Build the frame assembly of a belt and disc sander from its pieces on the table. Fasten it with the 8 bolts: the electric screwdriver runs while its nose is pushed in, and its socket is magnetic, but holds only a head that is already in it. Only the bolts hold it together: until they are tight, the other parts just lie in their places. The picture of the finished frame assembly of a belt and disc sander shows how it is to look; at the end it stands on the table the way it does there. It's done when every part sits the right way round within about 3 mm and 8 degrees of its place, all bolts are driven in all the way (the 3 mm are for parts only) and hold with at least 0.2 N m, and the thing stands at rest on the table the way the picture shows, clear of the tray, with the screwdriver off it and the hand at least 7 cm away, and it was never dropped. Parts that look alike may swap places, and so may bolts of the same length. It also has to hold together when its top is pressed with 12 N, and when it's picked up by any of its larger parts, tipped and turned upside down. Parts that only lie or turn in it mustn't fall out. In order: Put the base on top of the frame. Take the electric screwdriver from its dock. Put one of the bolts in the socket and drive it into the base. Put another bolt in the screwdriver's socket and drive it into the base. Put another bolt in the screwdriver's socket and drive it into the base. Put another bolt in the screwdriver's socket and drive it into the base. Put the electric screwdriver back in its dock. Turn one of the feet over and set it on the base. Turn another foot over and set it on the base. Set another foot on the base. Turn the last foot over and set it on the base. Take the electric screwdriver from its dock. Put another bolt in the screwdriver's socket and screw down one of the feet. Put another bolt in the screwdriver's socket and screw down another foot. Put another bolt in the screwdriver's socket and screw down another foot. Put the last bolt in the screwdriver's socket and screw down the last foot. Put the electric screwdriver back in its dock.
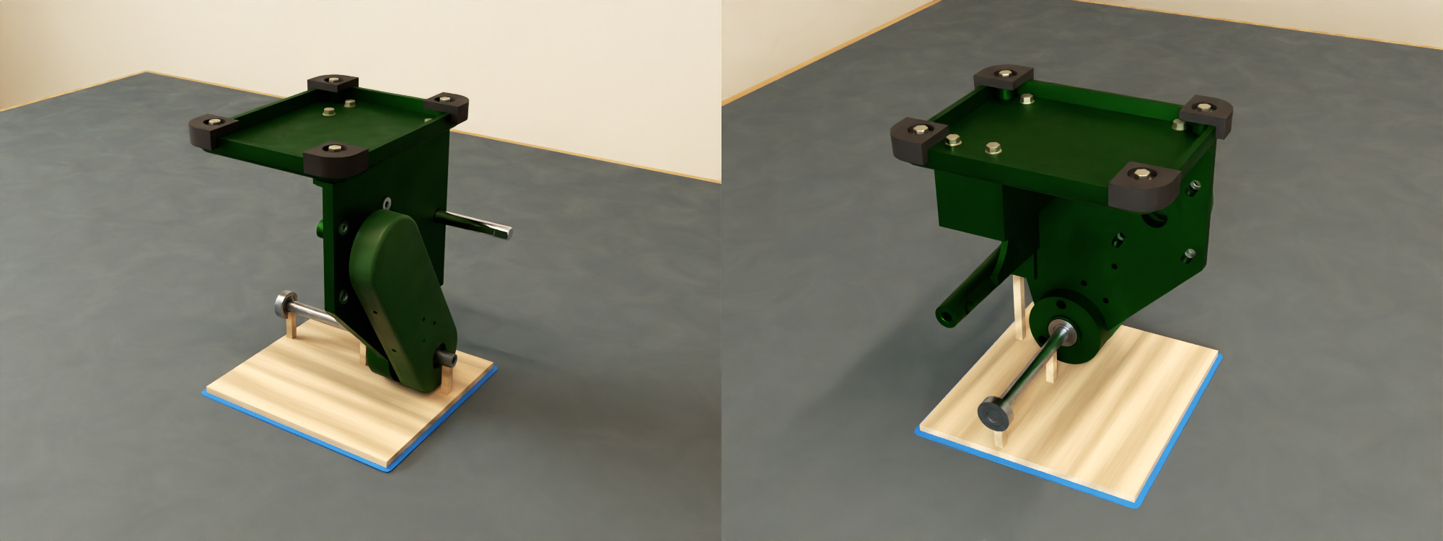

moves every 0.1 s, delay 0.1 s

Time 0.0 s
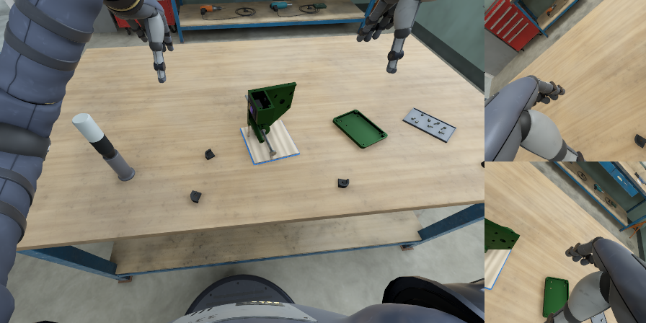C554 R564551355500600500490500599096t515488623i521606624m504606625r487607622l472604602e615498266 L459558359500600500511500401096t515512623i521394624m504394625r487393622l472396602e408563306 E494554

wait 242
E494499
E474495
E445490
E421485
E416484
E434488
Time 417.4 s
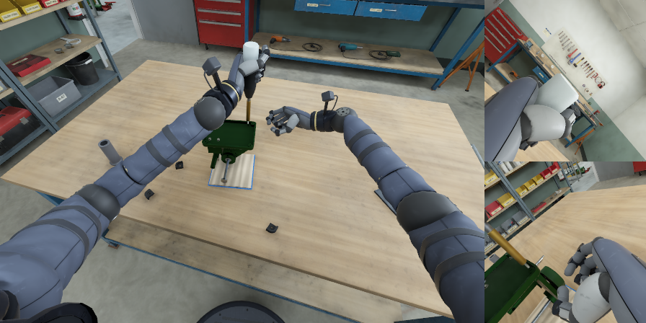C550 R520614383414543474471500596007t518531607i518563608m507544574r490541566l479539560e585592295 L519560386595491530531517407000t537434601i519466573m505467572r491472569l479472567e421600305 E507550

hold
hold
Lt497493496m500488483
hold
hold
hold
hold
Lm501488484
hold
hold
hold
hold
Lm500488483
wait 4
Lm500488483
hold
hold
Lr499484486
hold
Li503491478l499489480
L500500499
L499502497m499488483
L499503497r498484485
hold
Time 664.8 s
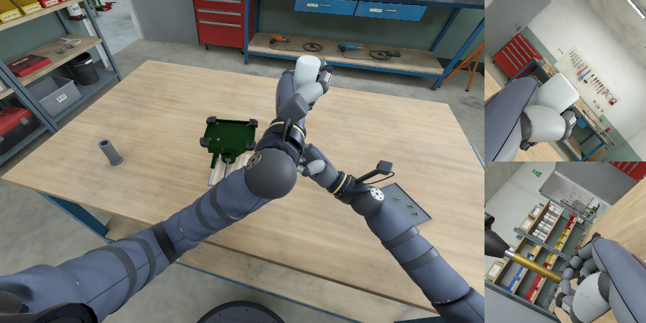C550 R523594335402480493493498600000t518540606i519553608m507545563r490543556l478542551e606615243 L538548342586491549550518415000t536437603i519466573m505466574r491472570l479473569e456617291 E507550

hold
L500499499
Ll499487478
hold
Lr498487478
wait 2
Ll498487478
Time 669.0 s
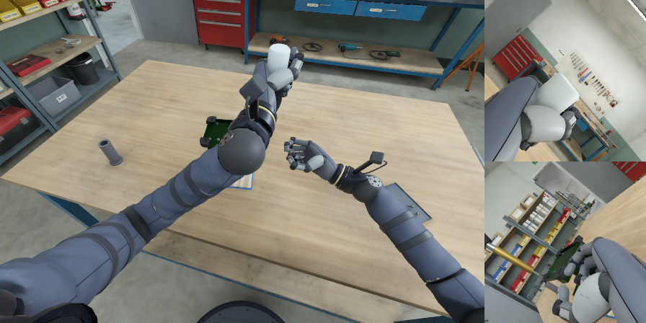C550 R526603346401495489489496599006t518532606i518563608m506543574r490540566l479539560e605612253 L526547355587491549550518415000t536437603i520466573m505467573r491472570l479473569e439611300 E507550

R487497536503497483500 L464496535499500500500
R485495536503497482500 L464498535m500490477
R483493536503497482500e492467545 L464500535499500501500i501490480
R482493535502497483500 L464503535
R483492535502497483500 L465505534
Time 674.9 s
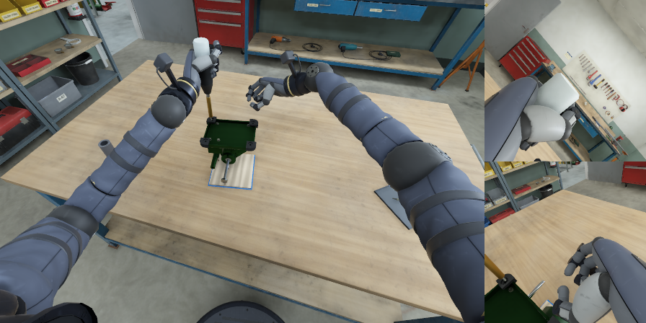C550 R504600395430569479471500596006t518532606i518563608m506543574r490540566l479539560e574572307 L488559392587492549550516415000t536437603i520466573m506467573r491472570l479472569e411605296 E507550

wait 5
L500498500
L501497499
L501497498
L502497497l499487478
Li502490480
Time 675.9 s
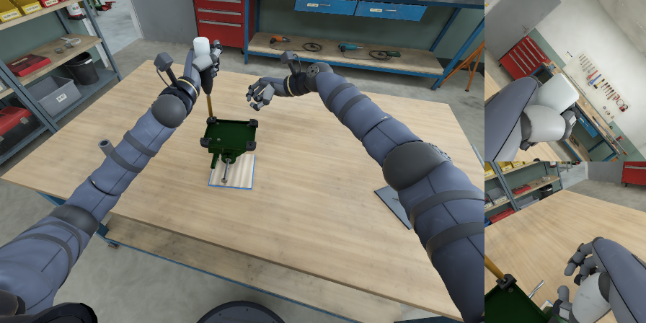C550 R504600395430569479471500596006t518532606i518563608m506543574r490540566l479539560e574572307 L488559392587492549550516415000t536437603i520466573m506467573r491472570l479472568e411605296 E507550

L501499499m500489480
L500501500
L500502500
Ll498487478
hold
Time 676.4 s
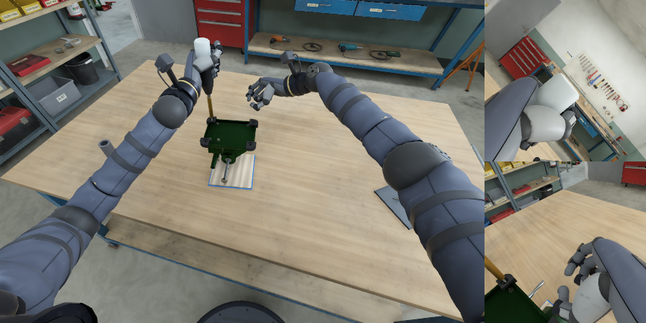C550 R504600395430569479471500596006t518532606i518563608m506543574r490540566l479539560e574572307 L489560392587492549550516415000t536437603i520466573m506467573r491472570l479472568e411605296 E507550

L500499499r498486480
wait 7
L500501499
L500502499e496498500
L500503499
L500502499i501490479
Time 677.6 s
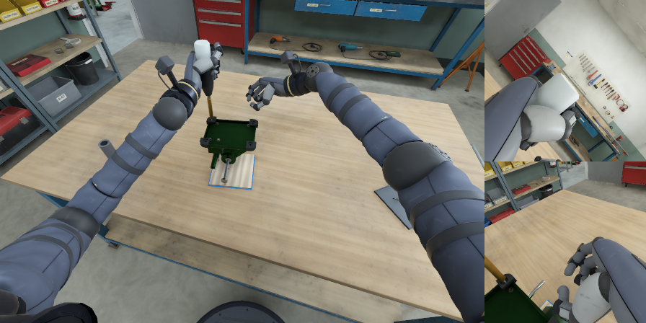C550 R504600395430569479471500596006t518532606i518563608m506543574r490540566l479539560e574572307 L489561392587492549550516415000t536437603i520466573m506467573r491472570l479472568e411605296 E507550

hold
hold
hold
hold
hold
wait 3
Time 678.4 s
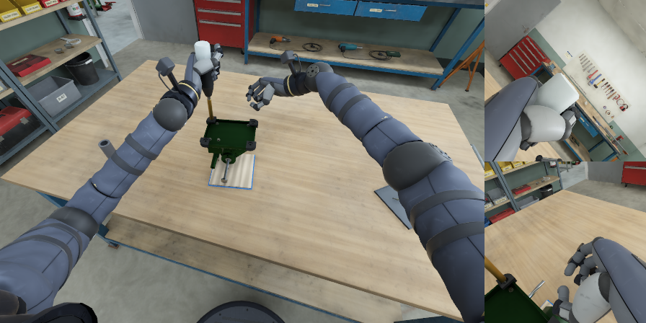C550 R504600395430569479471500596006t518532606i518563608m506543574r490540566l479539560e574572308 L489561392587492549550516415000t536437603i519466573m506467573r491472570l479472568e411605296 E507550

Lm500490479
Li502490480
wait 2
L500498500
L500497500
L500497500
hold
L501498499
hold
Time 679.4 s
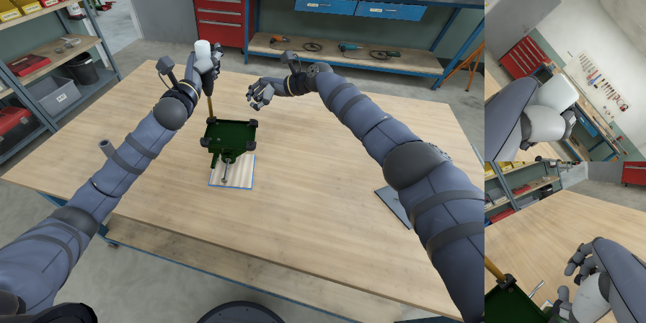C550 R504600395430569479471500596006t518532606i518563608m506543574r490540566l479539560e574572307 L489561392587492549550516415000t536437603i519466573m506467573r491472570l479472568e411605296 E507550

L500501499
hold
L500500500
Lm499489479
hold
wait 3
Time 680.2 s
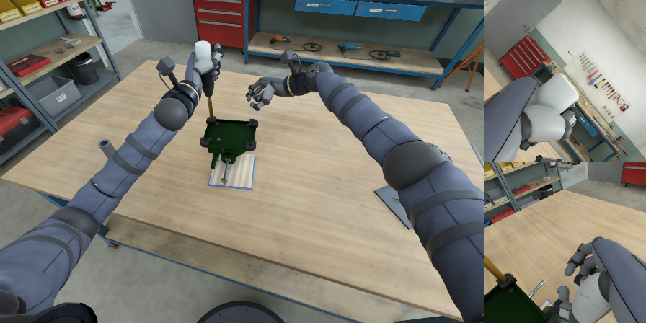C550 R504600395430569479471500596006t518532606i518563608m506543574r490540566l479539560e574572307 L489561392587492549550515415000t536437603i519466573m505467573r492472570l479472568e411606296 E507550

hold
Lm500489479
hold
hold
hold
Lr499486480
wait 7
Lm500489479
R501500499t500497500i499503500 L501500499
R505501497499502499500 L501501500
R511503494498506499500 L502502501
R519506490498510499500e535501489 L502503501r498486480
R525508486497513498500 L502503501i502490479
R530510484496516497500 L501503501
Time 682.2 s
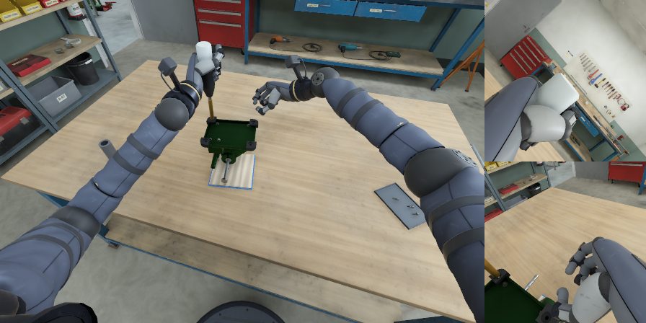C550 R511602392430570485482503598011t518529606i517566608m506543574r490540566l479539560e583572305 L489562392587493549550516415000t536437603i519466573m505467573r491472570l479472568e412606296 E507550

R531511482495517497500 L501504501
R531511481495517498500
R531511482495518498500
R532510482495518498500 L500503501
R531510483495517498500
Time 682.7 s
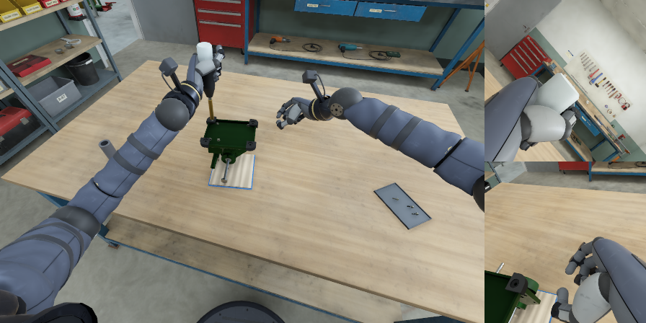C550 R530609382432573505519512597011t518529606i517566608m506543574r490540566l479539560e608569291 L490562393587494549550516415000t536437603i520466573m505467573r491472570l479472568e411605296 E507550

R531511483495517497500 L500504500
R531510483495518497500
R530509483495518497500
R530510483494518497500e514498485 L500503501
R531510484495518498500
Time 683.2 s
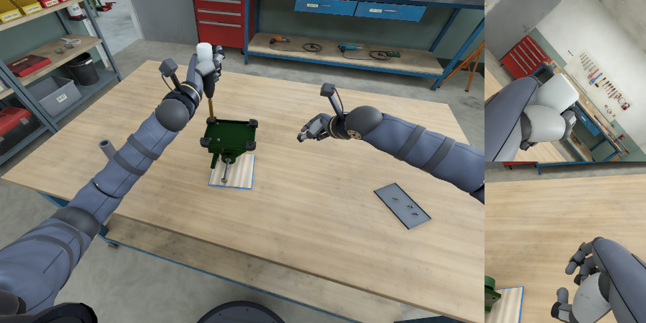C550 R547614372440578520552518584011t518529606i517566608m506543574r490540566l479539560e617569282 L490562393587493549550516415000t536437603i520466573m505467573r491472570l479472568e411606296 E507550

R531510484495517497500
R530510483495517497500 L500504501
R530510483495518497500
R531510483495518497500
R531510483495517497500e508497490
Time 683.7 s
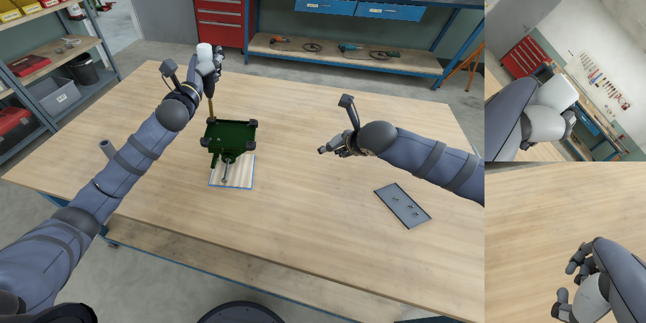C550 R563619364452582531575521562011t518529606i517566608m506543574r490540566l479539560e622570275 L489563393587493549550516415000t536437603i520466573m505467573r491472570l479472568e411606296 E507550

R531510483495517497500 L500504501
R530510484495518497500
R529510484495518497500
R530510484495517497500 L500504501
R531510484495517497500
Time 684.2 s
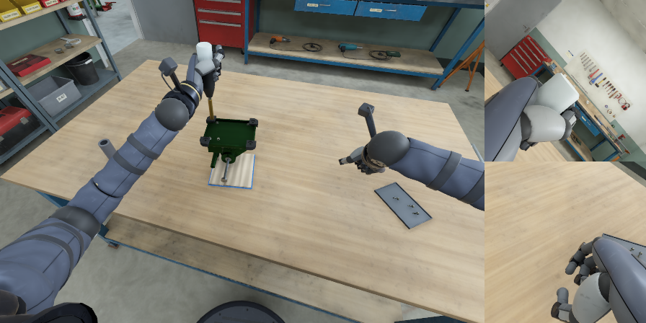C550 R583624354470588537594520528011t518529606i517566608m506543574r490540566l479539560e626569268 L489562393587493549550516415000t536437603i520466573m505467573r491472570l479472568e411606296 E507550

R530510484495518498500e503497493 L501504501
R530511484495518497500 Li501490480
R531512484495518497500
R530512484495517497500 L500504501
R530511484495517497500 L500504501
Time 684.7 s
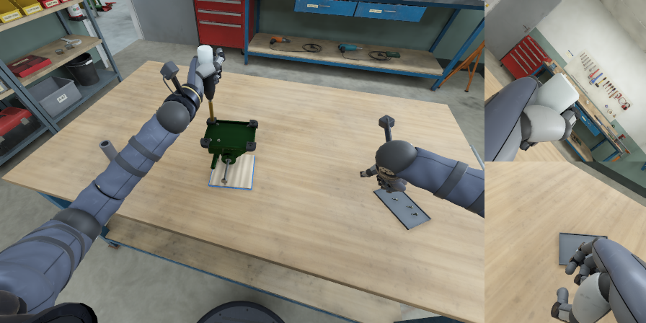C550 R601632344487592537598517494011t518529606i517566608m506543574r490540566l479539560e628571264 L490564393587494549550516415000t536437603i519466573m505467573r491472570l479472568e412607295 E507550

R530511484495518497500
R530512485495518497500
R529513486495518497500e501500500
R529513486495518497500
R529513486495517497500
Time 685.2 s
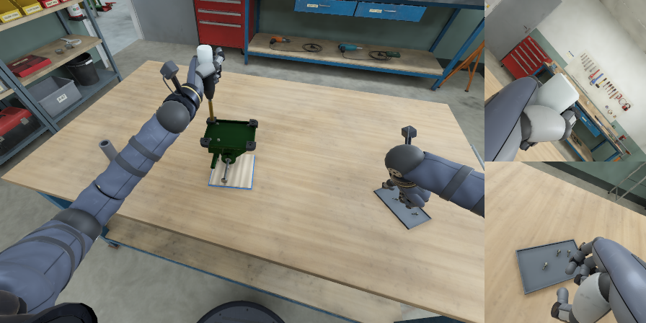C550 R616637336502595531592510463011t518529606i517566608m506543574r490540566l479539560e629571263 L489563393586494550550516415000t536437603i519466573m505467573r491472570l479472568e412606296 E507550

R529515485495517497500 L500502501
R528517486495518497500 L500500500
R525517488496517498500 L499499500
R521518490496513498500 L498498500i502490479
R514518492497509498500 L498498499
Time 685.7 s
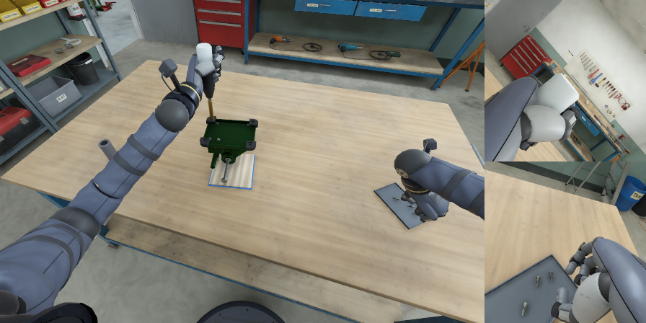C550 R632646328515597520576502435011t518529606i517566608m506543574r490540566l479539560e627574263 L489563392587493549550516415000t536437603i519466573m505467573r491472570l479472568e411606296 E507550

R506516496
R502510499
R500505499500500500500
hold
hold
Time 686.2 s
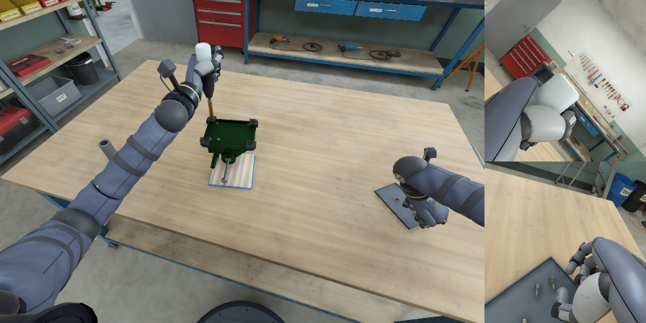C550 R635652326517597517572500430011t518529606i517566608m506543574r490540566l479539560e626577264 L489562392587492549550515415000t536437603i519466573m505467573r491472570l479472568e412606295 E507550

hold
hold
hold
hold
Li502490480
Lm501489479
Ll499487478
hold
hold
Lm500489479
hold
Ll498487478
Ll499487478
hold
Ll498487478
Lm500489479
hold
hold
hold
hold
Lm499489479
hold
hold
hold
hold
hold
Lm500489479
hold
hold
hold
Ll499487478
hold
hold
Lr499486480
hold
hold
hold
hold
Ll498487478
Lm500489480
hold
hold
Lr498486480
hold
hold
hold
hold
hold
Li501490479
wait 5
Lm501489479
hold
Li502490479
hold
Lm500489479
hold
Ll499487478
hold
hold
hold
hold
R500500501
R502502502 Li502490480m500489479l498487478
R503505503
R504509503500501500500 Lt497489494
